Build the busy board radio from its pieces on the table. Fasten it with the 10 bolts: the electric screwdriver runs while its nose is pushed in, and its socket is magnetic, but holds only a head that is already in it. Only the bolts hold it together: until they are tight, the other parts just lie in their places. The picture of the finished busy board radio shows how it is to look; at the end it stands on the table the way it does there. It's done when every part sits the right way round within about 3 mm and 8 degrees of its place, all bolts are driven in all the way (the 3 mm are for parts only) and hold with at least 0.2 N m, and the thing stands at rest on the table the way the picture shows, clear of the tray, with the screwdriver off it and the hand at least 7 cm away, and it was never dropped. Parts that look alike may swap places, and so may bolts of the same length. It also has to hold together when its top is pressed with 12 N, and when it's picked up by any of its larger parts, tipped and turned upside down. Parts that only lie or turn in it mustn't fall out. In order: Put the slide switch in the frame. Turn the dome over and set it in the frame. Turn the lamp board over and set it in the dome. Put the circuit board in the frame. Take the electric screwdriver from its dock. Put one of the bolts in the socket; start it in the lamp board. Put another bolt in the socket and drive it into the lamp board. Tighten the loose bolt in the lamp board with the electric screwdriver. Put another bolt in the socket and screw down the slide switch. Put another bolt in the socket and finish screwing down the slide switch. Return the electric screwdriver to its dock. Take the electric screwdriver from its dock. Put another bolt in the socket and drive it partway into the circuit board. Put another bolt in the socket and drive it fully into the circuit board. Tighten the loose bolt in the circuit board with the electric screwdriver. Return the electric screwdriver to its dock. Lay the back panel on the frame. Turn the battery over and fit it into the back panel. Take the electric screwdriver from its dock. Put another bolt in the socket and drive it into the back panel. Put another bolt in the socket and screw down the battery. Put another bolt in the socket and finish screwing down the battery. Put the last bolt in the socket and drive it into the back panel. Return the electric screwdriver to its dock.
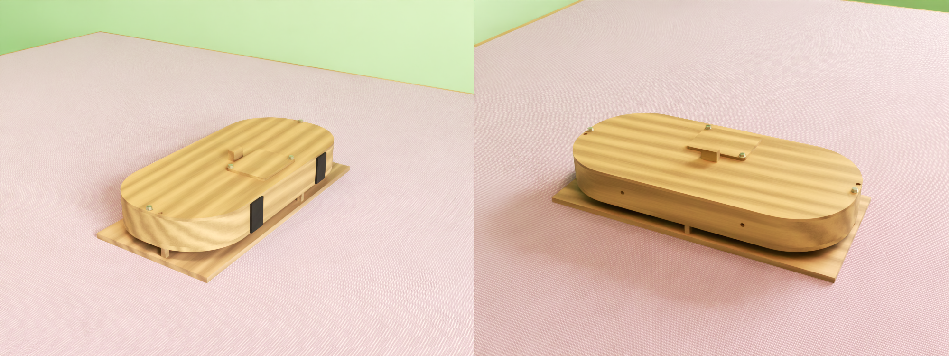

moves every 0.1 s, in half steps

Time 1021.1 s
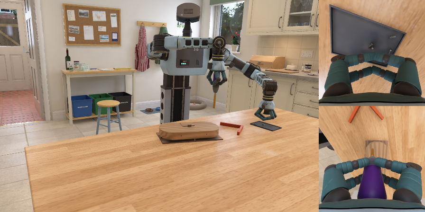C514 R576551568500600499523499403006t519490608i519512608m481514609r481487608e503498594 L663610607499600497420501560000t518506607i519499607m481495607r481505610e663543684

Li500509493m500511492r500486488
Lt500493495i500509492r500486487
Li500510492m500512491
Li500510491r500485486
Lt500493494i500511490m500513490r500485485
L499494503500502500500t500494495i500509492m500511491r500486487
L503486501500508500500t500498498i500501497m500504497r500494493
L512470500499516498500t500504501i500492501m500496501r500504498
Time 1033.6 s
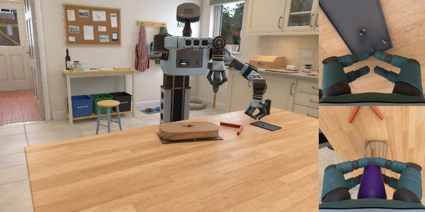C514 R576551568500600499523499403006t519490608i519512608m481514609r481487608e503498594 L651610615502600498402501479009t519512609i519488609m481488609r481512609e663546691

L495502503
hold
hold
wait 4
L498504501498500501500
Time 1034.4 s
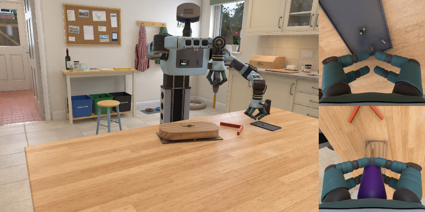C514 R576551568500600499523499403006t519490608i519512608m481514609r481487608e503498594 L651610615502600498403501477009t519512609i519488609m481488609r481512609e663546691

L498512501
L497522502
L497526502
L497526502
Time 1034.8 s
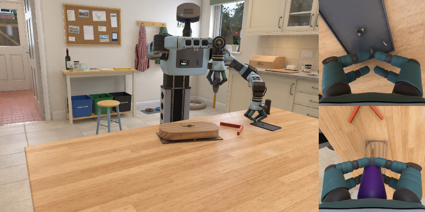C514 R576551568500600499523499403006t519490608i519512608m481514609r481487608e503498594 L651614615501600497403500477009t519512609i519488609m481488609r481512609e662547691

L498522501
L498518501
L498514501
hold
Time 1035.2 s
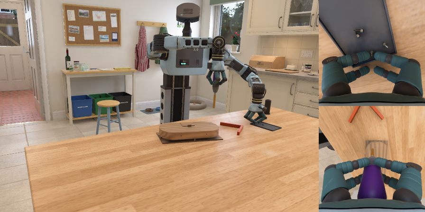C514 R575551568500600499523499403006t519490608i519512608m481514609r481487608e503498594 L651616615501600497403501477007t519512608i519489607m481488609r481512609e661548691

Lt500496502i500504502m500505500r500495500
hold
Lt500497502i500503502m500505500r500495500
Lt500497502i500503502m500505500r500495500
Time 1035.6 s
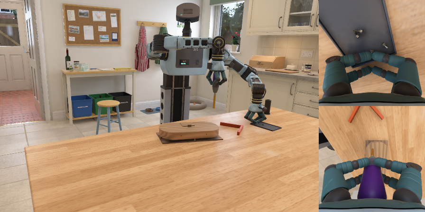C514 R575551568500600499523499403006t519490608i519512608m481514609r481487608e503499594 L651616615501600496403501477000t519507607i519493607m481493609r481507609e661549691

Lt500499502m500502500r500498500
L498506505t500498499i500504498m500505496r500495496
L498504505i500502499m500504497r500496497
L497502504t500499500i500502499
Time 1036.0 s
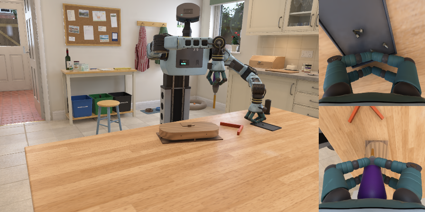C514 R575551568500600499523499403006t519490608i519512608m481514609r481487608e503499594 L651617615501600497403501477000t519505607i519495607m481494608r481506608e661549691

hold
L497498502
L497496504
L497496504
L497496504m500504498r500496498
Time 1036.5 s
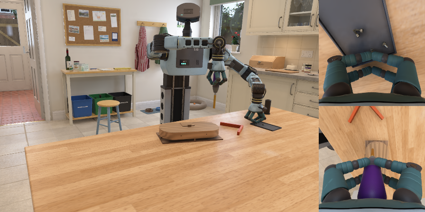C514 R576551568500600499523499403006t519490608i519512608m481514609r481487608e503499594 L651616615501600497403501477000t519505607i519495607m481494608r481506608e661549691

Lt500499499i500503498m500505497r500495497
L498496501t500498499
L498494501i500504497m500506496r500494496
L498492501t500497498i500505497m500507496r500493496
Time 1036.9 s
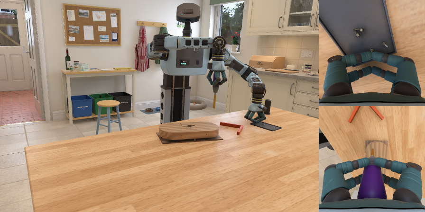C514 R576551568500600499523499403006t519490608i519512608m481514609r481487608e503498594 L651616615501600497403501477000t519505608i519495607m481494608r481506608e661548691

L498486501
L497480502t500496497i500506496m500508495r500492495
L497474504m500508494r500492494
L497472504t500495496i500507495m500509493r500491493
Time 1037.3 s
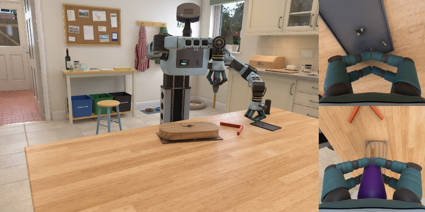C514 R576551568500600499523499403006t519490608i519512608m481514609r481487608e503498594 L651613615501600497403501477000t519505608i519495608m481495609r481505609e662547691

L499474503i500508495r500490493
L499480503i500508494m500510492r500490492
Lt500494496i500509494m500511492r500489492
L498494501t500494495i500509493m500511491r500489491
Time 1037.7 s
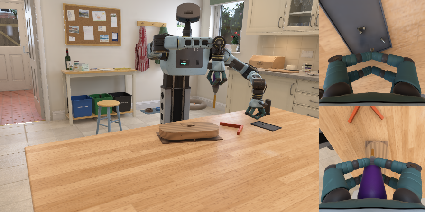C514 R576551568500600499523499403006t519490608i519512608m481514609r481487608e503498594 L651610615501600497403501477000t519505608i519495608m481495609r481505609e663546692

Lt500493495m500512491
Lt500493494i500510491m500512490r500488490
Li500511491
Lt500492493m500513489r500487489
Li500512490
Lm500514488r500486488
Li500512489
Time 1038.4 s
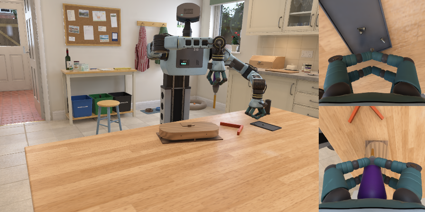C514 R576551568500600499523499403006t519490608i519512608m481514609r481487608e503498594 L651610615501600497403501477000t519505608i519495608m481495609r481505609e663546692

R498500505501496497500 L496498505498502501500
R500502512502488495500 L494496506497506504500
R503506521503478489500 L487496510495512507500
R508510530506466485500 L481496511494520510500
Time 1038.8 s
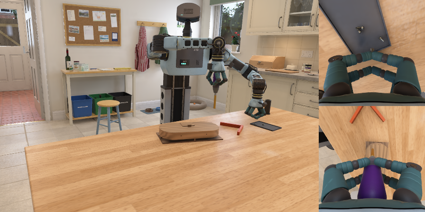C514 R576552569502600499527499404006t519490608i519512608m481514609r481487608e501499594 L650609616500600496402499479000t519505608i519495608m481495609r481505609e663546693

R511520544506452478500 L474496515491528512500
R511526556505440472500 L469494518486536515500
R514532570505426465500 L462496522481544520500
R516534578503418460500e447546495 L458496524478550522500
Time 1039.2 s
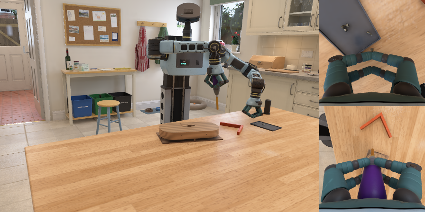C514 R579556578517598506558495419006t519490608i519512608m481514609r481487608e495505592 L645609618489599490401489500000t519505608i519495608m481495609r481505609e665543698

R520536585499410453500 L455498525476554523500e513470539
R524536587494410448500 L454500524473554522500
R525536585489410444500 L454500521471554521500
R524540580487414443500 L455500518466554521500
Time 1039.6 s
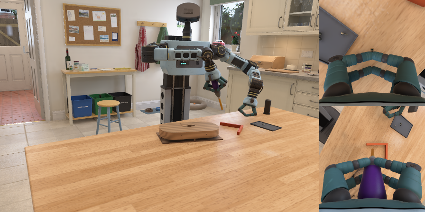C514 R583563592538591518587472459005t519490607i519511608m481514609r481487608e486514592 L637609622472594481408480534000t519505608i519496608m481495609r481505609e667538705

R522540575485420444500 L455498518463554521500
R521538571484430447500 L452498518462552519500
R519536563483442454500 L450498517460550515500
R520536555485454460500 L452500516460548515500t500492493
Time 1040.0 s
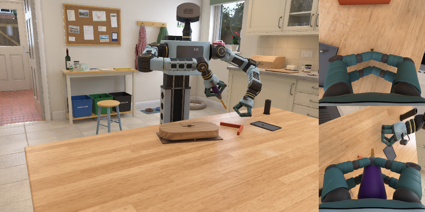C514 R587569603553580529584446497005t519490607i519511608m481514609r481487608e482525594 L630609624457586474424481562000t519505608i519496608m481495609r481505609e667535710

R518532545488466470500i500487488 L453500515461542513500i500512490
R519526533492478477500 L457498513464536513500
R515518523495488487500 L462498510469530510500i500511491
R512512514 L470498508474524508500
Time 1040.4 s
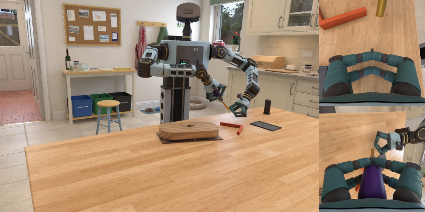C514 R591575611560572535571432517005t519490607i519511608m481514609r481487608e482532596 L621608626442575467444493583000t519505608i519496608m481495609r481505609e667535712

R508508509499498498500t500508493 L478500506482518505500t500493494i500511490
L486498503488510502500t500492494i500512490
R500500504 L492498502494506501500
hold
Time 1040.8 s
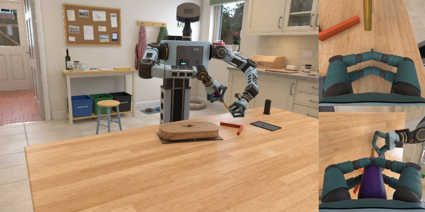C514 R592576612560572535571432518005t519490607i519511608m481514609r481487608e483533596 L618608626438570465451500587000t519504608i519496608m481495609r481505609e666536713

Li500512489
R498498501
hold
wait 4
R497498504e503494496
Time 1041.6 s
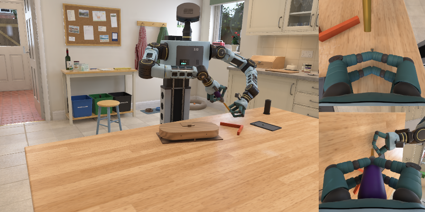C514 R593576612560572535571432518005t519490607i519511608m481514609r481487608e483533596 L618608626438570466452500588000t519504608i519496608m481495609r481505609e666536713

R501502506
R504508511
R510516517
R512520521
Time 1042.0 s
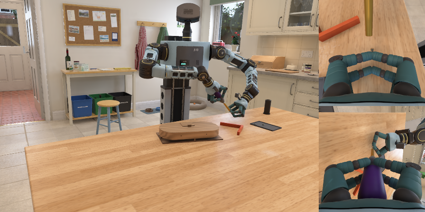C514 R593577613560572535571432518005t519490607i519511608m481514609r481487608e485533596 L618608626438570466452500588000t519504608i519496608m481495609r481505609e666537713

R512518521
R509512516
R504506511
R501502506
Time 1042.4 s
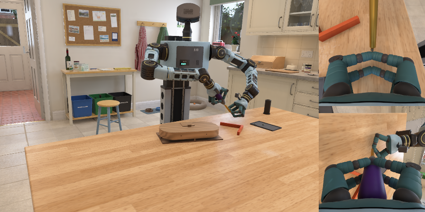C514 R596581616560572535571432518005t519490607i519511608m481514609r481487608e487534596 L619608627438570466452500588000t519504608i519496608m481495609r481505609e666537713

R501500502
R501500502491490496500
R500500500470464483500
R498500501448442472500
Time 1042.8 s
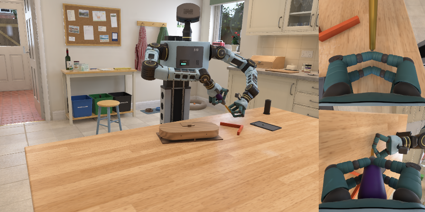C514 R596581616560572535567431526005t519490607i519511608m481514609r481487608e487534596 L619608627438570466452500588000t519504608i519496608m481495609r481505609e666537713

R498500501440430467500
R498498501447438470500e502496499
R498498501467460482500
R499498503494494497500
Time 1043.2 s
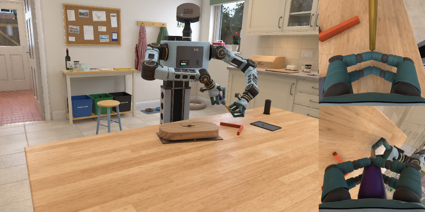C514 R597582615560572534538437567005t519490607i519511608m481514609r481487608e488534596 L618608626438570466452500588000t519504608i519496608m481495609r481505609e666537713

R497498504531538519500
R497498504563572534500
R497498502582592544500
R497498502587600545500e500498500 Li500511490
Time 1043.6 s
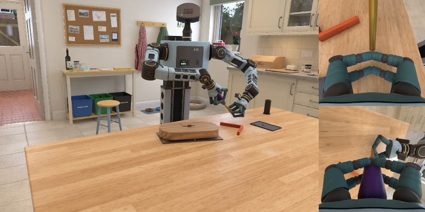C514 R597582616560572535565431532005t519490607i519511608m481514609r481487608e488535596 L618608627438570466452500588000t519504608i519496608m481495609r481505609e666537713

R497496502586600548500 Li500512490
R497496504576586542500
R497496504550556527500 Li500512489
R497498502513516507500
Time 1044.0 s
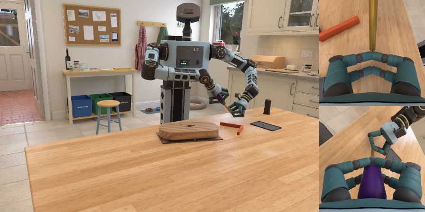C514 R597581617561571536579450464005t519490607i519511608m481514609r481487608e488534596 L618608627438570466452500588000t519504608i519496608m481495609r481505609e666537713

R497498502476472486500 Lr500485487
R497500502450442473500
R498500501440430467500
R497500499447438470500 Lm500515487
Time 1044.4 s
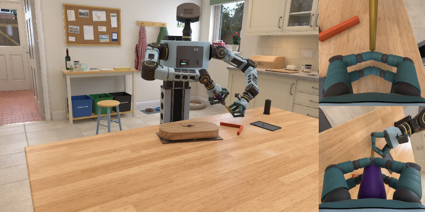C514 R597581617561571535578439488005t519490607i519511607m481514609r481487608e487535596 L618608627438570466452500588000t519504608i519496608m481495609r481505609e666536713

R497498499466460480500
R496496500
R496494500495494498500e503490496
hold
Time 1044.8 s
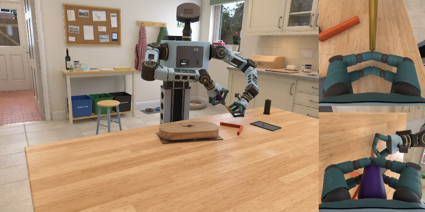C514 R596582616560571535570431518005t519490607i519511607m481514609r481487608e487535596 L618608626438570466452500588000t519504608i519496608m481495609r481505609e666536713

hold
hold
hold
hold
R496496500
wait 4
R497498502
R499500503
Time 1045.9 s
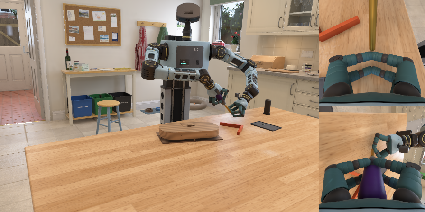C514 R596582616560572535571432519005t519490607i519511607m481514609r481487608e488534596 L618608626438570466452500588000t519504608i519496608m481495609r481505609e666536713

hold
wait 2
Lt500493494i500511490m500513489r500487489
Lt500499498i500503496m500505495r500495495
Lt500506501i500494500m500496499r500505499
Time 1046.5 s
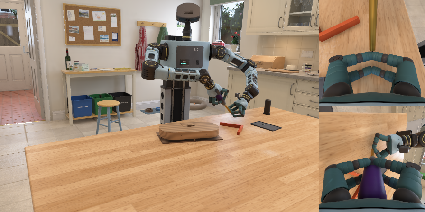C514 R597582616560572535571432519005t519490607i519511607m481514609r481487608e488534596 L618608627438570466452500588000t519505607i519496608m481495609r481505609e666536713

Lt500509501i500491501m500492500r500508500
Lt500508502
Lm500495501r500505501
hold
